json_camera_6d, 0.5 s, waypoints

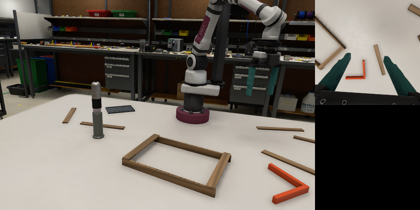R 362 -47 812, -5 95 31, 96 -5 28, 80. Camera 428, 3 -95 -31
{"arm": {"position": [0.362, -0.047, 0.812], "rotation": [-0.281, -0.312, 0.908, 0.959, -0.047, 0.281], "gripper": 0.080}}

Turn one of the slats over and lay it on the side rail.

{"arm": {"position": [0.504, 0.037, 0.903], "rotation": [-0.629, -0.263, 0.732, 0.776, -0.167, 0.608], "gripper": 0.036}}
